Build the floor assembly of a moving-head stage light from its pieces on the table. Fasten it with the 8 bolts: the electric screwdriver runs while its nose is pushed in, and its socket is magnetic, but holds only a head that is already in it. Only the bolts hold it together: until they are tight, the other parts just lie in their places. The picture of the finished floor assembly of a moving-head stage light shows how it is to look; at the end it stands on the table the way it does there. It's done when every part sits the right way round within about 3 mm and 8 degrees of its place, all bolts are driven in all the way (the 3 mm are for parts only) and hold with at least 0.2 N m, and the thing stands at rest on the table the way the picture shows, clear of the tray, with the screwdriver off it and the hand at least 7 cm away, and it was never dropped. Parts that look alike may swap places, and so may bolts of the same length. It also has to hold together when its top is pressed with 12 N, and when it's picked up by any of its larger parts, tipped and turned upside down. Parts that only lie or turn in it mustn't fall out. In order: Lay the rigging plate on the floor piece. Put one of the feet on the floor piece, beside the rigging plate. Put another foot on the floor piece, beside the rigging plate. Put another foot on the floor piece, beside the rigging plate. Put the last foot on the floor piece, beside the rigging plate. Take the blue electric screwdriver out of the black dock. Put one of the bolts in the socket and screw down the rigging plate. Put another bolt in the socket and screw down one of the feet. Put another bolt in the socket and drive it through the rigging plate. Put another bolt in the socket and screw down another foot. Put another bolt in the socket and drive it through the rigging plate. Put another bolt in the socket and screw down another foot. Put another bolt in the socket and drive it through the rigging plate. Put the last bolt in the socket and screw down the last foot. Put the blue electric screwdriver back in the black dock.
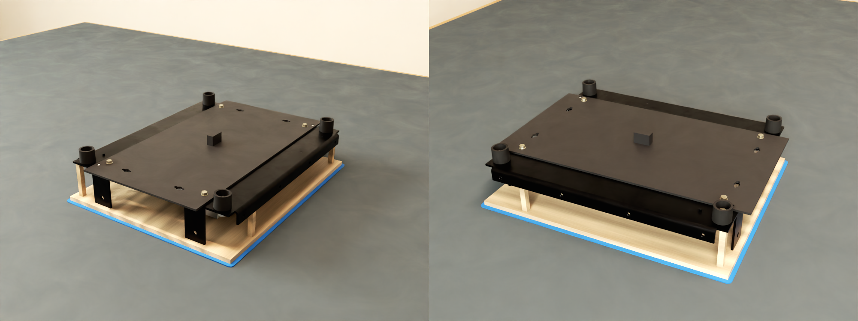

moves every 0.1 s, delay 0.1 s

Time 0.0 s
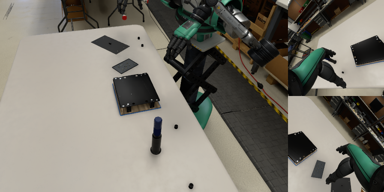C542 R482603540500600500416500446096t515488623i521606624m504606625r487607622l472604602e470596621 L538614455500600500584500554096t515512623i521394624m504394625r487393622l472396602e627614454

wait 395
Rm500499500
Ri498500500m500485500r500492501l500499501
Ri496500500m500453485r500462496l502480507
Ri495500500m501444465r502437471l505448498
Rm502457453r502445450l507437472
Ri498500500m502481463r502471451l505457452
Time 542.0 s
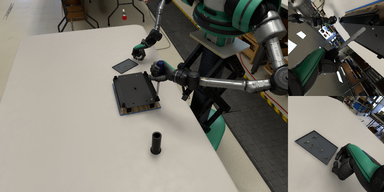C542 R488695556491598481418504557000t518537607i519557608m506543574r490540566l479539560e532613628 L503644452400506494505487401000t535436603i520462567m505463567r491467563l478469560e631619412

R490507487500497500500
R489511485500497500500
R492511490500498500500
R496509496 Ll500490487
R499506500
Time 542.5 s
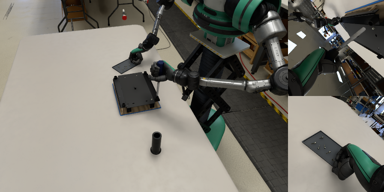C542 R484699551492598481416504554000t517538605i519557607m506543574r490540566l479539560e533621623 L503644452400506494505487401000t535436603i520462567m505463567r491467563l478469560e631619412

Rt500499501
Rt500498501
hold
Rt500498502
R501504500t500498502i499501502
hold
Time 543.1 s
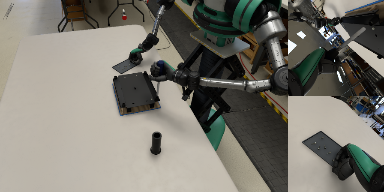C542 R483699552492598481416504554000t517538606i519556607m506543574r490540566l479539560e533621623 L503644452400506494505487401000t535436603i520462567m505463567r491467563l478469560e631619412

Rt500503501i500496501
hold
Rt500504501i500496501
Rt500500501i500499501 Lr498490489
Rt500500499i500499499
Rt501503498i501497498m500500497r500500497l500500498
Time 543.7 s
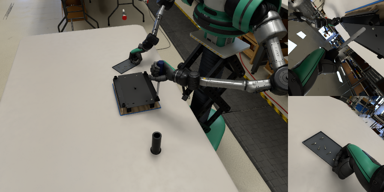C542 R483699552492598481416503554000t518540606i519553607m507543574r490540566l479539560e533621623 L503644452400506494505487401000t535436603i520462567m505463567r490467563l478469560e631619412

Rt501504498i501496498 Lm500490492
R502503500m500500497l501500497
R502501500m500500497r500500497l501501497
R502499500m500500497 Lr499489490
R501497500m500500497r500500497l500500498
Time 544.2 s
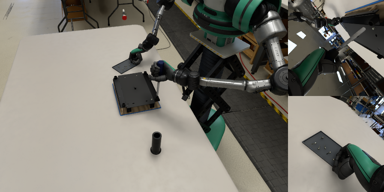C542 R484699552492598481416504554000t518540606i519553607m507543569r490540561l479540555e533621623 L503644452400507494505487401000t535436603i520462567m506463567r490467563l478469560e631619412

R500493500m500500497r500500497l500500498 Ll499490487
R500492500m500500497l500500498
Rm500500497r500501497l500501498
Rm500500497l500501498
Rm500501498l500501498 Lm499491491
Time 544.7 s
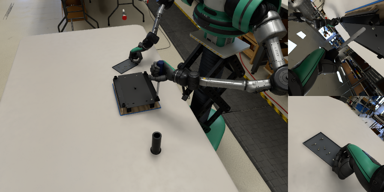C542 R484697551492598481416504554000t518540606i519553607m507544563r490541557l478541552e532619624 L503644452400506494505487401000t535436603i520462567m505463567r491467563l478469560e631619412

Rm500501498r500501499
Rm500501499l500501499
Rm500501499r500501499 Li501493491
Rr500501499
Rr500501499
Rr500501499
hold
Lm500491491
hold
hold
Lr499489490
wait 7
R500498500 L499497502
R500496500 L497492505
R499493499499500499500 L491487512
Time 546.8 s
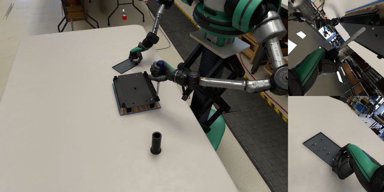C542 R484696551492598481416504554000t518540606i519553607m507545563r490543556l478542551e532619624 L502643452400507494505487401000t535436603i520462567m505463567r491467563l478469560e630618412

R497490498499499497500 L483483521500501499500m500491492
R495488496498498495500 L476481530500502499500
R494487495498498494500 L472479537500503499500l500490488
R492486495497497492500 L470478541
R491485494496497490500 L468477541500503499500
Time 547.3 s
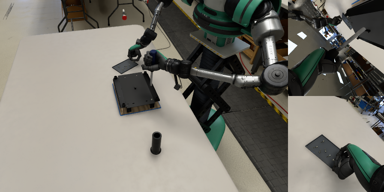C542 R482690549502597478415513551000t518540606i519553607m507545563r490543556l478542551e529615625 L489633469400506497502488401000t535436603i520462567m505463567r491467563l478468560e610610407

R490484493495497489500e488487500 L468478540500503499500
R490484493494498487500 L468478540500504499500
R489483493493498486500 L467478541500504499500
R489482492491498486500 L466478541500504499500
R488482492489499486500 L467478541500504499500
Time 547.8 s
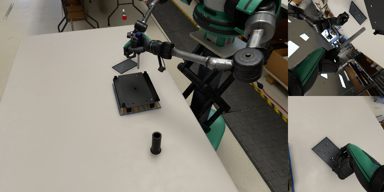C542 R478683545522592469418535546000t518540606i519553607m507545563r490543556l478542551e524610624 L474623488400506502497488401000t535436603i520462567m505463567r491467563l478468560e582596412

R488482493488501486500 L468477541500504499500
R489483493486502488500 L469476541500504499500
R490483493485502491500 L468476541500504500500
R490484494484503494500 L468476541500504500500
R491485494483503496500 L468476541501504499500l499490487
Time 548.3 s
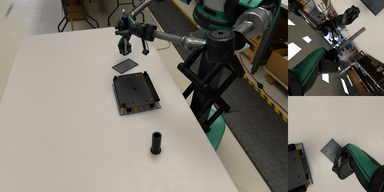C542 R473673541539576449429561536000t518540606i519553607m507545563r490543556l478542551e523608625 L457612509401506509490487401000t535436603i520462567m505463567r491467563l478468560e562587428

R492487495482503499500 L469477538501503499500
R492488495482503501500 L472480535500503499500
R493488496482503503500 L478484528
R495489496482503504500 L486489520500502500500r499489491
R495490496482503505500t500503498 L493494510
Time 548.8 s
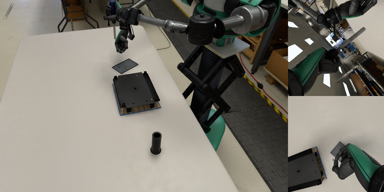C542 R468666537536556425430570518000t518540606i519553607m507545563r490543556l478542551e527603629 L442603526401507514485487402000t535436603i520462567m505463567r491467563l478468560e551583445

R495490495483503506500 L498497503
R495491495483502507500 Li500493492
R495492496483502507500
R496492497483501507500t500504498i501495497
R496492496483501508500 Lm500491491
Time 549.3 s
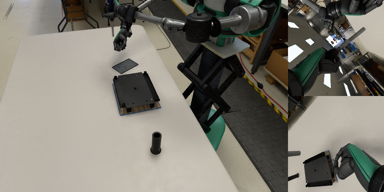C542 R465661534528534410424564500000t518540606i519553607m507545563r490543556l478542551e537613630 L441602528401507515484487402000t535436603i520462567m505463567r491467563l478468560e551583446

R496492496483501509500 Lr499490490
R496492495484501509500 L500499500
R496492494484500509500
R496492494484499509500 Li501493491
R495492495484499509500
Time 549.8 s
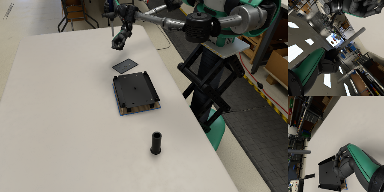C542 R462655531525508403414548481000t518540606i520553607m507545563r490543556l478542551e547631621 L441602528401507515484487402000t535436603i520462567m506463567r491467563l478468560e551583447

R495492495484499510500
R495491494484499510500
R494490494485499510500
R494490493486498509500
R494490493486498509500
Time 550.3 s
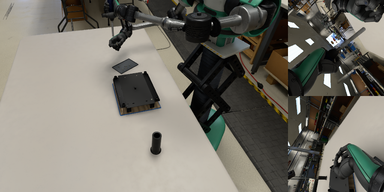C542 R460650528528485405408525469000t518540606i520553607m507545563r490543556l478542551e549643605 L441602528401507515484487402000t535436603i520462567m506463567r491467563l478468560e551583447

R494490494487498508500
R495490495489498507500 Lr498490490
R496491495491499506500
R497492496492499506500
R497493497493499505500
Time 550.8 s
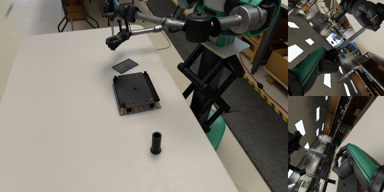C542 R457645526533472410407509463000t518540606i520553607m507545563r490543556l478542551e545648594 L441602528401507515484487402000t535436603i520462567m506463567r490467563l478468560e551583447

R497493498495499503500
R498493499497499502500
R499493500
R500495500
Lr499490490
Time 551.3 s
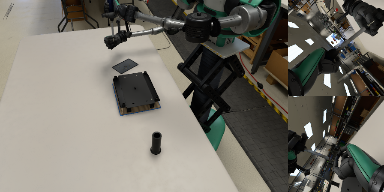C542 R456642525536468412408502461000t518540606i520553607m507545563r490543556l478542551e543648592 L441602528401507515484487402000t535436603i520462567m506463567r490467563l478468560e551583447

R500499500
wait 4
Rt501504498
Lm500491492
Lr499489490l500490486
hold
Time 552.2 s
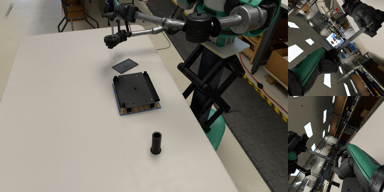C542 R456641525536468412408502461000t518540606i520553607m507545563r490543556l478542551e543648592 L441602528401507515484487402000t535436603i520462567m505463567r491467563l478468560e551583447

hold
hold
hold
Ll499490487
hold
hold
hold
hold
hold
hold
Lm499491492
hold
hold
hold
hold
hold
hold
hold
Lm500491492
hold
Ll500490487
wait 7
R501499500 L501499501500504499500
R501498499 L501499503500508499500
L501499504500510500500
R500498499500499500500 L501499504500510500500l499490487
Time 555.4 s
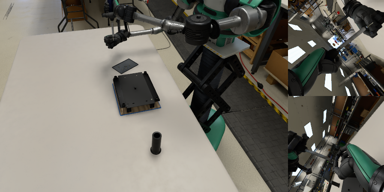C542 R456641525536468412408502461000t518540606i520553607m507545563r490543556l478542551e543648592 L441602530403507525474487404000t535436603i520462567m505463567r491467563l478468560e551587448

Re498497503
hold
L501499501m500491491r499489491
hold
R501499500
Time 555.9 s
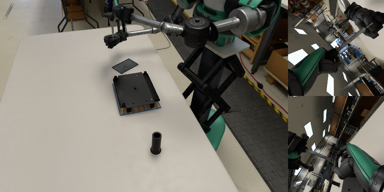C542 R456641525537468413408502461000t518540606i520553607m507545563r490543556l478542551e543647593 L442602530404507529471487405000t535436603i520462567m505463567r491467563l478469560e550589449

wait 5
Lm500491492
hold
Lr499490490
hold
hold
hold
hold
Rt502504498
hold
hold
hold
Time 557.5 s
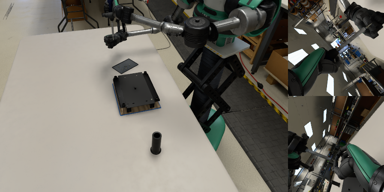C542 R456641525537468413408502461000t519540606i520553607m507545563r490543556l478542551e543647593 L442602530404507529471487405000t535436603i520462567m506463567r491467563l478469560e550589449

hold
Rt500505498
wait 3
Ll500490488
hold
hold
Lr498490490
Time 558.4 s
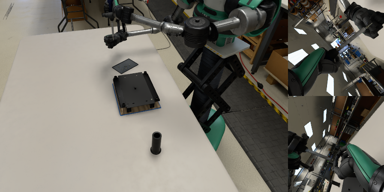C542 R456641525537468413408502461000t519540606i520553607m507545563r490543556l478542551e543647593 L442602530404507529471487405000t535436603i520462567m506463567r491467563l478468560e550589449

hold
hold
hold
hold
hold
Ll499490487
hold
hold
hold
hold
Lr499489491
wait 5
Lr499490490
hold
hold
hold
R501499500
R501497500500499500500
R501496501500498500500
R500496501
R500498500500499500500
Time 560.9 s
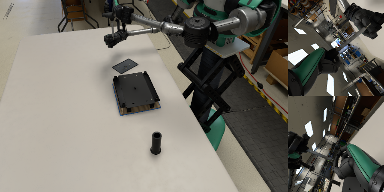C542 R456639525538468413409502459000t519540606i520553607m507545563r490543556l478542551e542647593 L442602530404507529471487405000t535436603i520462567m506463567r491467563l478468560e550589449

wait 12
Lm499491491
Rt499504497
hold
Li501493491
hold
